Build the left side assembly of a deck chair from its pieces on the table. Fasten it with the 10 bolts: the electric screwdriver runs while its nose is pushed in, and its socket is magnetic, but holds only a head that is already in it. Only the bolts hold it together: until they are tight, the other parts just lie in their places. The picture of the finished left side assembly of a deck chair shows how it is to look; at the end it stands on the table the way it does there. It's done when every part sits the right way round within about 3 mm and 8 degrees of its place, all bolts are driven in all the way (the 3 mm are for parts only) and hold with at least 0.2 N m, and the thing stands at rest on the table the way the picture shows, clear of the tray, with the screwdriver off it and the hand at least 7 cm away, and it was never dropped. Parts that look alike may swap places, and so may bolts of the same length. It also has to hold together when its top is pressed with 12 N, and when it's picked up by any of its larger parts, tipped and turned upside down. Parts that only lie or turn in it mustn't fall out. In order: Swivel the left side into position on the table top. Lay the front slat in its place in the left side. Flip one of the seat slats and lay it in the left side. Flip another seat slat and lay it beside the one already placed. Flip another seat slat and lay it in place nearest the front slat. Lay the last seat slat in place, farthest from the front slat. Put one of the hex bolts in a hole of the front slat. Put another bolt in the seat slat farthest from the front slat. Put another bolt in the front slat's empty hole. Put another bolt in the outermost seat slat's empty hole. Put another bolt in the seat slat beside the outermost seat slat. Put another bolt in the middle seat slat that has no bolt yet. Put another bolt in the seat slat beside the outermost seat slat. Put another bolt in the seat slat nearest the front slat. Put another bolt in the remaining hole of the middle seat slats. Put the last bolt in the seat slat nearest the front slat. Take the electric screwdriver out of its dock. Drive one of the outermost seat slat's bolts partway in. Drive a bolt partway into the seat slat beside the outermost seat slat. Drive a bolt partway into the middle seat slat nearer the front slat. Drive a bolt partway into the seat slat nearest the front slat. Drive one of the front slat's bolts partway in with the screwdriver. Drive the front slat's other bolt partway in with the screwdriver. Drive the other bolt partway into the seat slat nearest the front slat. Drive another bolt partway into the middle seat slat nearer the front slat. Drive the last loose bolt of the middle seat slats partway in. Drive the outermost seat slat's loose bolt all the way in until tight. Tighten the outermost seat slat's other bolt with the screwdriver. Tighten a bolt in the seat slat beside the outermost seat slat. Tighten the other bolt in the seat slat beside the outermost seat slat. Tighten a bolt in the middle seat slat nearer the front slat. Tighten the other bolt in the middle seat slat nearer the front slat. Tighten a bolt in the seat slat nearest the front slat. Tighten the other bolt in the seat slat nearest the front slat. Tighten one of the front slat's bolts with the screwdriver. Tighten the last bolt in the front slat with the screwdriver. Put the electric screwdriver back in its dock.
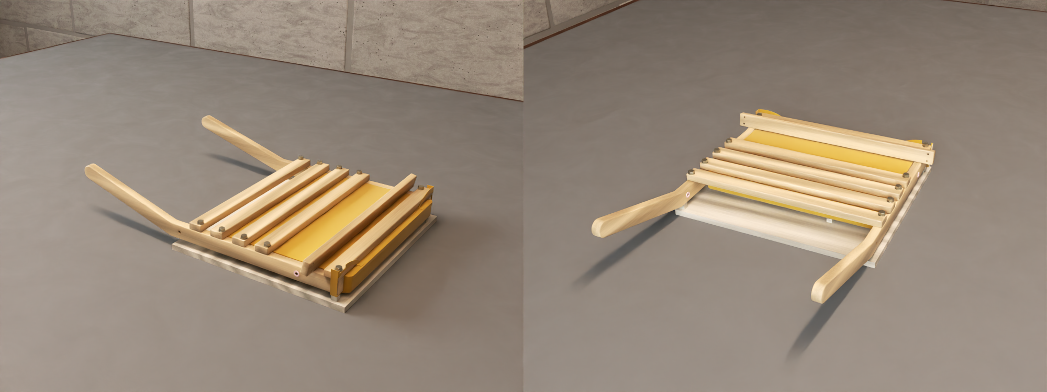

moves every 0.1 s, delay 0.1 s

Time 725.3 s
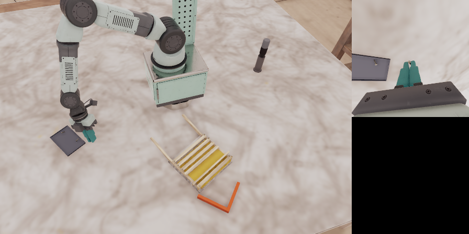C552 R414738399519597483594477475006e424609440

R546497478514505492500
R546497479514506493500
R548498479513506493500
R546497480513506493500
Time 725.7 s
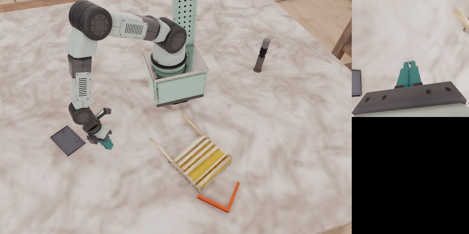C552 R432737391528596498589474463006e435608425

R547497479514506493500
R545497481514506494500
R547497480514505494500
R545497479514505494500
